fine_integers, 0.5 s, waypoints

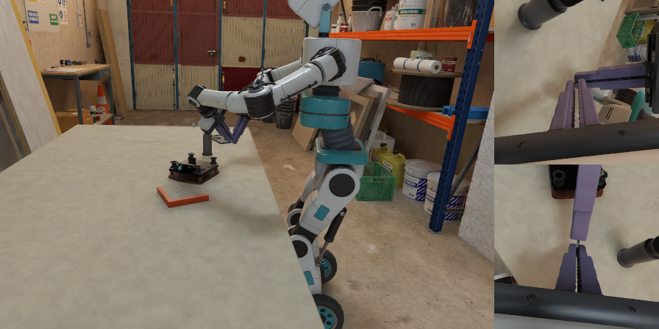R 403 80 88, 33 48 -81, 85 -52 4, 4. L 419 110 107, -33 -61 -72, -40 -60 69, 7. Base. Camera 131 1553 491, 13 -94 -32, -99 -15 4
40280,8027,8806,-23973,-13627,-7979,379,41854,10990,10745,22887,-6589,-2044,718,0,0,0

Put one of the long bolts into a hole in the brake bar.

40282,8025,8808,-23965,-13627,-7975,1711,41863,11001,10765,22888,-6604,-2038,0,-5,0,2
